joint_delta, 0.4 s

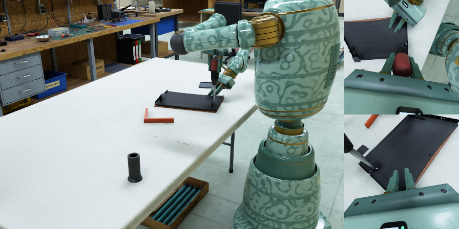R joints 83 42 -126 118 -4 -31 -88, 406 -57 30, 39 67 -64, 86 -50 0, 17. L joints 88 15 -84 115 123 -121 45, 365 8 185, 0 0 -100, -100 9 0, 36. Torso joints 297. Base. Camera -322 1530 648, 48 -79 -38, -86 -51 -2

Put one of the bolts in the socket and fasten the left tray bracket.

R500498498497503500500500 L495505501500497501492490
